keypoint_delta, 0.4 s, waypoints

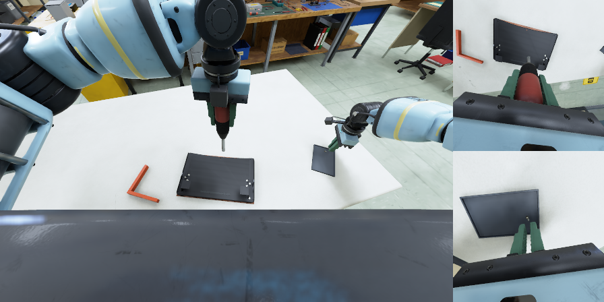R 482 564 398, 0 100 0, 24 0 97, 9. L -10 276 280, 0 100 -2, 99 0 -12, 36. Base. Head 0 56. Camera 1365, 0 83 56, 100 0 0

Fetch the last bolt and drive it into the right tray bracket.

R501524501506500495494500506 L500499500464500504536500495 B500500500
